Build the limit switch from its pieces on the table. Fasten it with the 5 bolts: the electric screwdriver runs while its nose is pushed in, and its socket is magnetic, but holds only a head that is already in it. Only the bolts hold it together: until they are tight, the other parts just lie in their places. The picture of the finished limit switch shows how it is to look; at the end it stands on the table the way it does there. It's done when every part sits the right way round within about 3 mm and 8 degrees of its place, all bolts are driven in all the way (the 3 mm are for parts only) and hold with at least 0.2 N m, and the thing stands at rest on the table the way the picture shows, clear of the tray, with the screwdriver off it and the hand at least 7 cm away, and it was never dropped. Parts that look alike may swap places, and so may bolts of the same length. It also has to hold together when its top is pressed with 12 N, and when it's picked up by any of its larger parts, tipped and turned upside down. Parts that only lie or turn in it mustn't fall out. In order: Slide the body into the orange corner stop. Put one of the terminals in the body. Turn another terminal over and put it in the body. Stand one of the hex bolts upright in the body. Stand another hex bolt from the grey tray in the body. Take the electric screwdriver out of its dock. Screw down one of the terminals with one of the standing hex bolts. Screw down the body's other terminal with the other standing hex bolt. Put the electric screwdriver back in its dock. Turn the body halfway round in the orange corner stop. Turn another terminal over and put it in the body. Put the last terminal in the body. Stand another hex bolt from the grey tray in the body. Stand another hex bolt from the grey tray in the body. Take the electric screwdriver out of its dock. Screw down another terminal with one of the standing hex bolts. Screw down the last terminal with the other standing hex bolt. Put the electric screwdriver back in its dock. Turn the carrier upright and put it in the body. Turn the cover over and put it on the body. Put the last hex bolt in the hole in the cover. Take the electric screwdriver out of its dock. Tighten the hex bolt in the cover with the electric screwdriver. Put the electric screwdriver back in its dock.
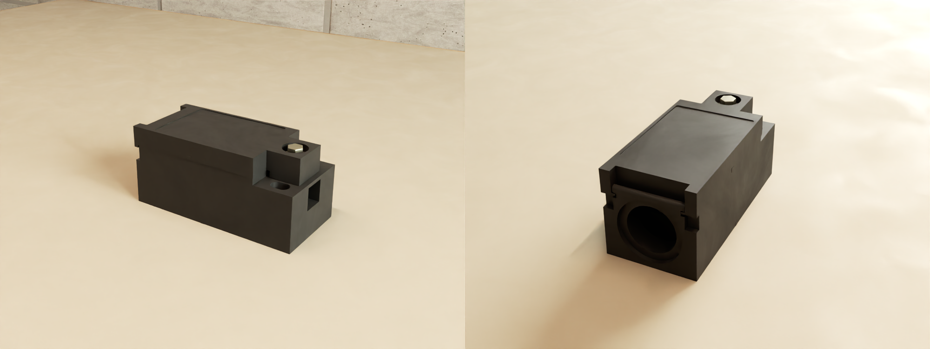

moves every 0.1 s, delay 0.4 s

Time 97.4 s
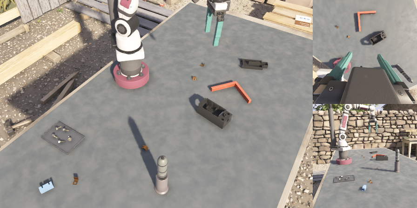C547 R555638462500600499518499402080

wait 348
R501502499500501500500
R503507496500503500500
R506514491500506500500
R510522486499510501500
R514531482499514501500
R515539479499518500500
R515545477499520500500
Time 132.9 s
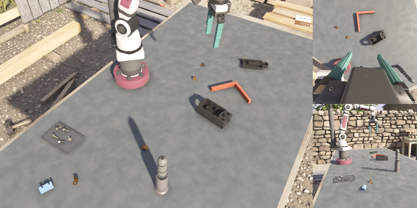C547 R556640461500600499515499401080

R513547476499521500500
R511549476499521499500
R509549478499521499500
R507550480499522499500
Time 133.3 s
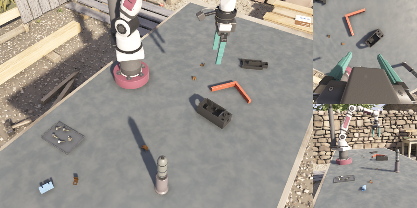C547 R562654453498600498493498400080

R506551483499522498500
R504549485499521498500
R502545487499519498500
R501538489499516499500
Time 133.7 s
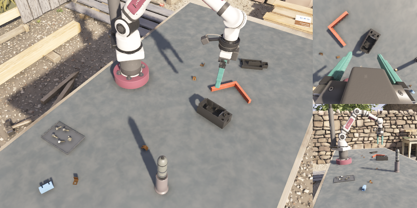C547 R566675443497600499463498407080

R500527493499512499500
R499517496499507499500
R499508498
hold
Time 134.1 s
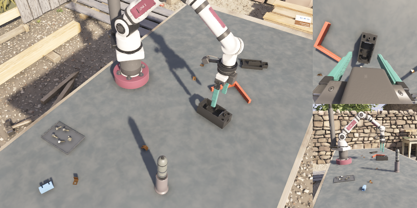C547 R567695437499600499437499422080

hold
hold
hold
hold
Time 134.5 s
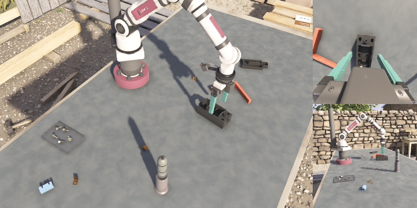C547 R567702436499600499431499428080

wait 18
R500506500
R498521502500501500500
R496532504
R496525503
R498511502
hold
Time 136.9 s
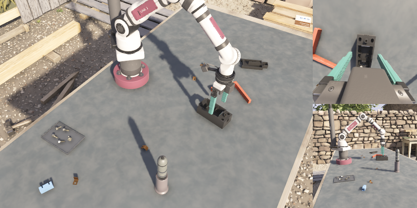C547 R567704436499600499431498428080

hold
hold
hold
hold
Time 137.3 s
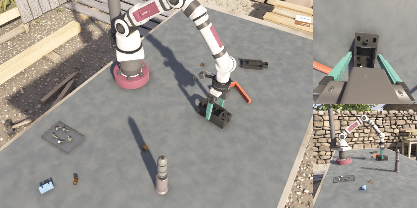C547 R566712437499600499430498428080

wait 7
R500500500500500500460
R500500500500500500460
R500500500500500500460
R500500500500500500460
R500500500500500500490
R500500500500500500490
R502500501500501500490
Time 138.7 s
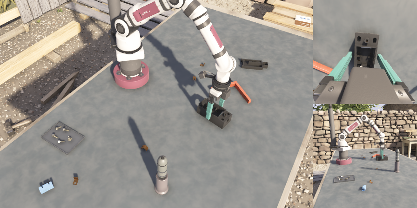C547 R566712437499600499430499428079

R505498504500503500500
R510497509500505500500
R517495514500507499500
R524495520500510499500
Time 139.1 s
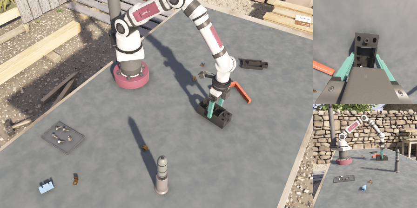C547 R566712437499600499430499429060

R529496525500514499500
R531497528500516500500
R532498529501516500500
R531498528501515499500
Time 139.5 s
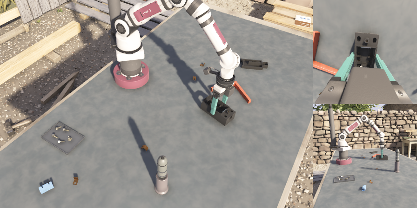C547 R571711442499600499424499435060

R528498525500514499500
R523498520500511499500
R517499515500508499500
R510500509500505499500
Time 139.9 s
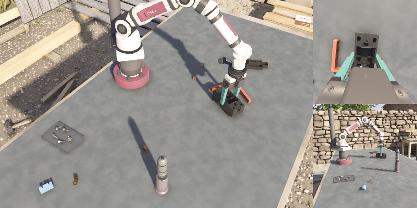C547 R585710454498600499411498454060

hold
hold
hold
R501499500
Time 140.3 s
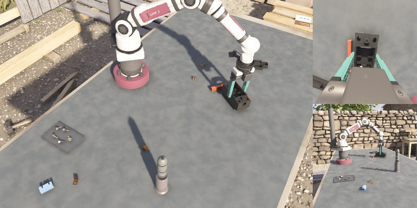C547 R593709461499600499405499468060

hold
R500500500
hold
hold
R500499500
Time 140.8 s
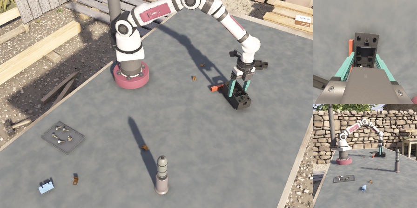C547 R594709462500600499405499468060

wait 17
R501501502
R502504505501500500500
R503506507
R503506507
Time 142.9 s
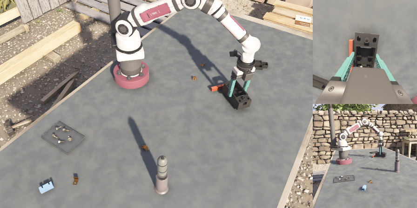C547 R594709462500600499405499468060

R502504506500501500500
R502502504
R501501503
R501501503
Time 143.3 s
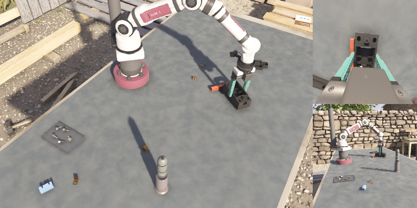C547 R595711464499600500405499468060

R502501503
R502501503
hold
hold
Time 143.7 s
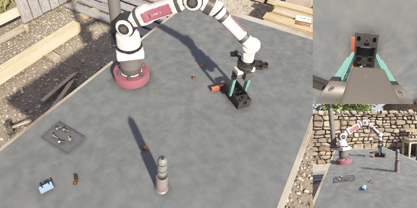C547 R595712465499600499405499469060

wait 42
R500501501500500499520
hold
hold
hold
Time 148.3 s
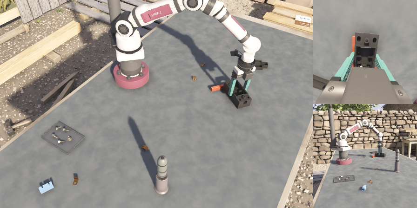C547 R596712466499600499405499469060

R500498500
R501495500
R501491501500499500500
R501485504500496500500
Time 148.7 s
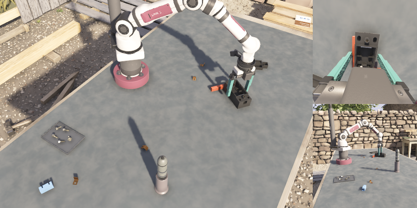C547 R596712466500600499405499469080

R501480509500491500500
R501479518500482499500
R501481526500472498460
R498486535499463498460
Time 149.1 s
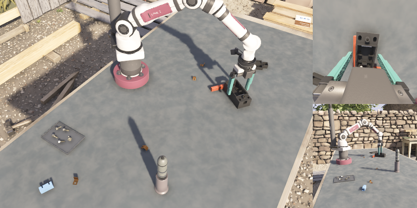C547 R596709467500600499405500468080

R495491541499457499460
R492494544498453499460
R489497544498451499460
R485500544499451500500
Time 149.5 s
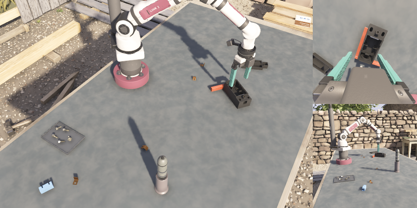C547 R597701475503600499420501440076

R480502543499451501500
R476504541499451501500
R472507539499451502500
R469510536499452502500
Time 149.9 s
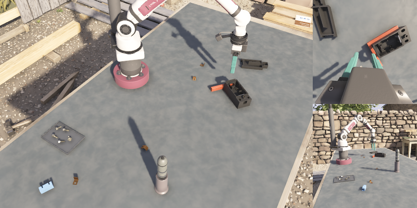C547 R593699494506600498478499403040

R467511533499454503500
R467512527499459504500
R471511521500466503500
R478509515500476503500
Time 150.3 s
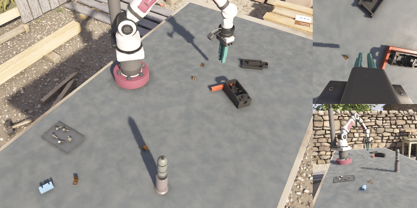C547 R584701509506600499540496408014

R486506510500485502500
R493504504
hold
R500500500
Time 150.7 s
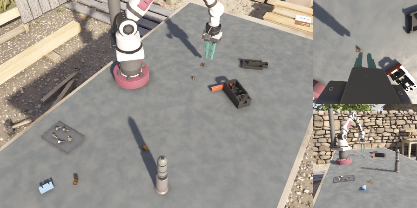C547 R570706522503600499587497451015

hold
hold
hold
hold
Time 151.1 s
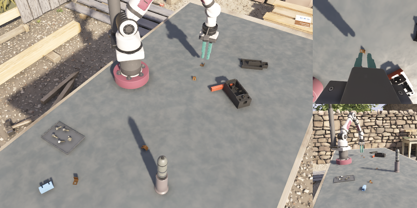C547 R567707524501600499591498459015

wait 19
R500502500
R500509498500500501500
R499521495501500501500
R498525494501501501500
R498517496
R499506498
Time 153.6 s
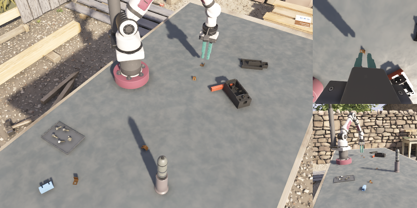C547 R567708524501600499591499459015

hold
R500500500
hold
hold
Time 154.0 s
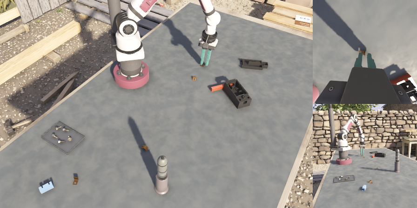C547 R567716522500600500591500458015

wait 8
R500500500500500500486
hold
hold
hold
hold
R500497500
R501494500
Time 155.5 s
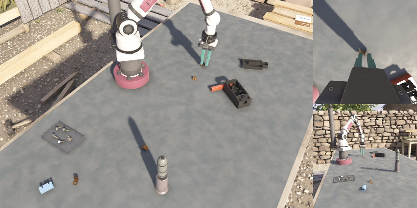C547 R566716522500600500591500458009

R504490498500502500500
R510486495500504499500
R518483489500507498500
R526482483501510498500
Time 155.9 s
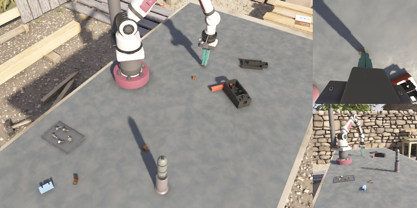C547 R566715522500600500591500458000

R532482476501513497500
R535484469500515497500
R535487464499517498500
R533490461499519498500
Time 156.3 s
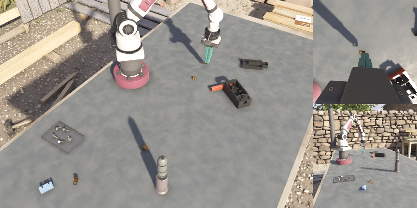C547 R571710519501600500588499453000

R528493458499519499500
R523496455499519500500
R519498452500520501500
R516500452500520501500
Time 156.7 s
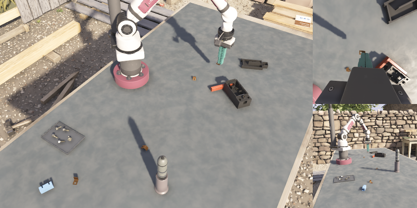C547 R585703507504600501576497435000

R511503456499518501500
R506504462499515502500
R503504472499511502500
R500503482499508501500
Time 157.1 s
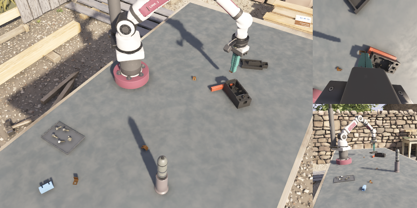C547 R595700488503600500554498416000

R499502491
R500501496500501500500
hold
hold
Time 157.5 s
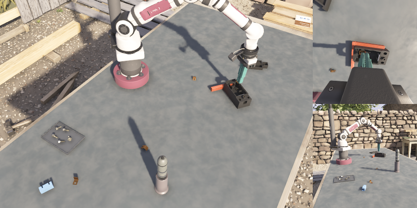C547 R598702472500600500534499406000

hold
hold
hold
hold
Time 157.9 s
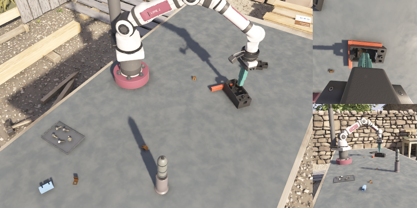C547 R598702470500600499531500405000

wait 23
R501508501
R503521501500501500500
R503526501
R502518500
hold
hold
hold
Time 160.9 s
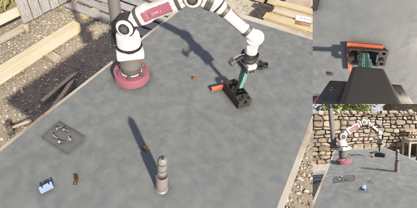C547 R599708470500600499530500405000

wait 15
R500500500
R500500500500500500514
R500500500500500500512
hold
hold
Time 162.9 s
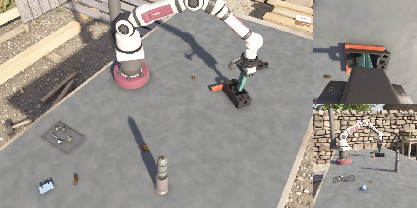C547 R599711470500600499530500405000

hold
R500498500
R499496500
R498491500
R498486499
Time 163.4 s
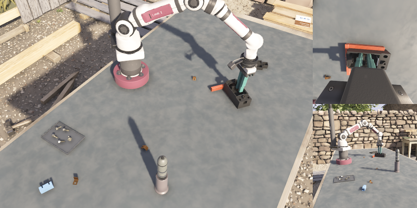C547 R599711470500600499530500405012

R498486499
R499489500
R500493500
hold
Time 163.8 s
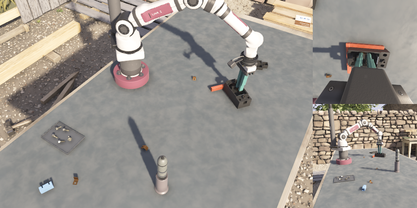C547 R598708470500600499530499405012

hold
hold
hold
hold
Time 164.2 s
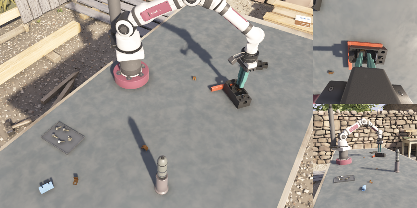C547 R598704470500600499530499405012

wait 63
R499499501499499500500
R498498506498497501500
R496496513497495502500
R493494523495491504500
R488493531493487506514
R480495538491483509500
R474497540489481510500
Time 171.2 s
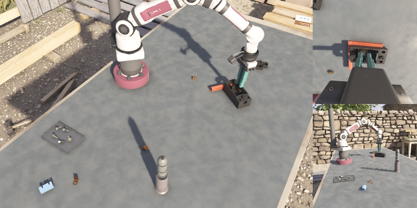C547 R598703471499600498532498405012

R468500539487480512500
R465503535486479513500
R462506531485478513500
R460508526484478513500
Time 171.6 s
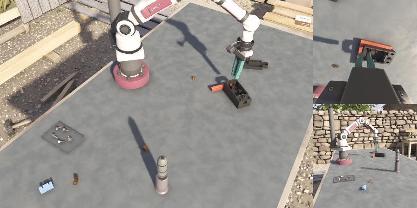C547 R592701483493599487549492413012

R460509520484478514500
R461510515483478514500
R463513510482478513500
R467514506483478512500
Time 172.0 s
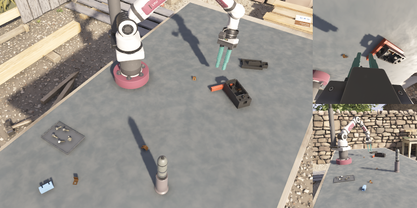C547 R578702498484592463575487435026

R474514503485481511500
R481512502488485509500
R488509501491490506500
R493506500495493503500
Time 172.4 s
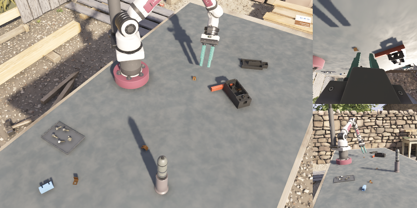C547 R564706505484578440592489462026

R497503500498497502500
hold
hold
hold
